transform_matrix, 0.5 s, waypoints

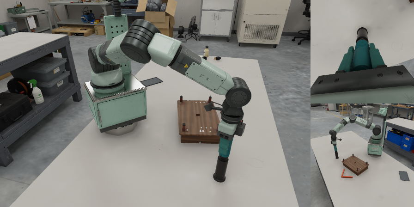R 530 232 163, 0 0 -100, -45 89 0, 37. Camera 920 -245 697, -76 39 -52, 46 89 -2
matrix: -0.895 -0.447 0.003 0.530 -0.447 0.895 -0.003 0.232 -0.001 -0.004 -1.000 0.163; gripper: 0.037

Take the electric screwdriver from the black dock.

matrix: -0.895 -0.446 0.003 0.529 -0.446 0.895 -0.002 0.232 -0.001 -0.003 -1.000 0.183; gripper: 0.000
